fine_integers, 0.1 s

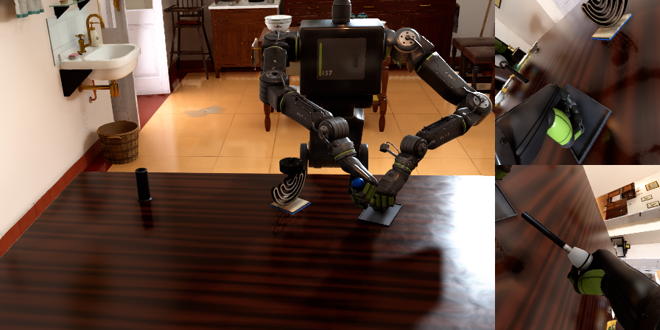R 689 22 129, 44 -21 -87, 29 95 -9, 0, tips 35 64 103, 20 37 69, 6 35 69, -9 31 64, -22 30 61. L 450 122 -2, 6 -2 -100, -64 76 -5, 0, tips 18 -40 105, 19 -54 106, 6 -44 66, -10 -42 59, -22 -41 53. Base. Camera 1986 -103 828, -91 -11 -40, -11 99 -4
68937,2174,12861,3551,26242,-2144,0,3496,6350,10251,1988,3680,6865,572,3502,6878,-906,3140,6422,-2158,3049,6137,45005,12183,-238,-10608,29034,-544,0,1778,-3963,10493,1906,-5371,10641,632,-4387,6609,-970,-4152,5915,-2155,-4069,5331,0,0,0

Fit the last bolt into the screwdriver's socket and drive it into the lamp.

68912,2187,12947,3582,26262,-2136,0,3414,6503,10185,2064,4379,5674,551,4697,5973,-1051,4140,5509,-2158,3949,4838,45005,12206,-277,-10609,29030,-537,48,1776,-4021,10481,1904,-5303,10625,621,-4381,6683,-982,-4102,5964,-2105,-4080,5375,-3,-3,3
